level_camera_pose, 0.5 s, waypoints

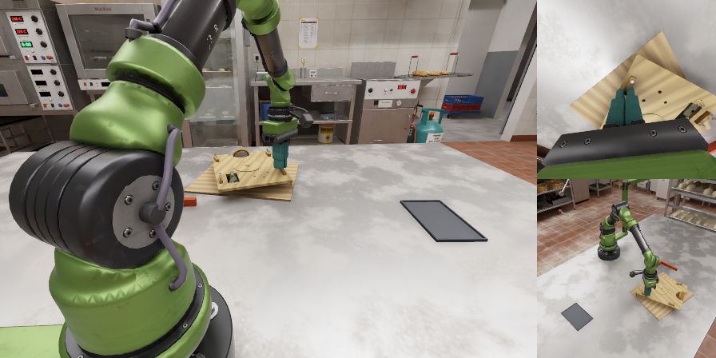R 30 256 644, 0 100 -1, -62 0 -79, 6. Camera 314, -1 43 90, 100 1 0
R507564411500600499438500421006

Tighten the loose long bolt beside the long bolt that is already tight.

R508564412500600500401500486006
